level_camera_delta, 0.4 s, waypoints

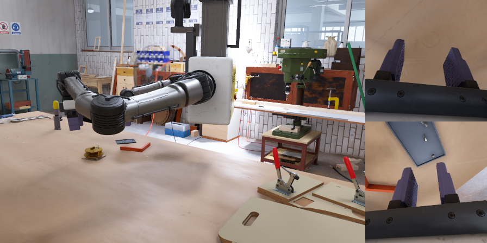R -329 443 1889, 0 100 0, -7 0 100, 32. L -408 290 1202, 8 100 1, 14 0 -99, 60. Base. Camera 557, 0 22 98, 100 -1 0

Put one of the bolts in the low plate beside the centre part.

R498558500500500500500 B500500500
